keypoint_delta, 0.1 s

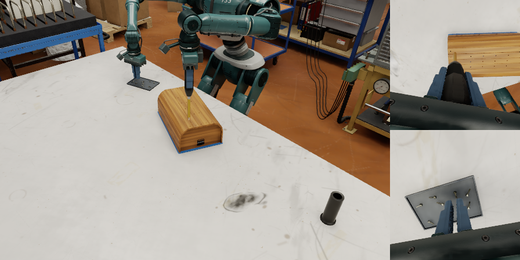R -293 781 1501, 1 100 -1, -84 2 54, 8. L -13 531 984, 0 100 1, -10 -1 100, 31. Base. Camera 1586, 1 60 80, 100 -1 0

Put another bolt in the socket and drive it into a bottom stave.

R499514502507500495491499507 L505509489503501468497500530 B500500500
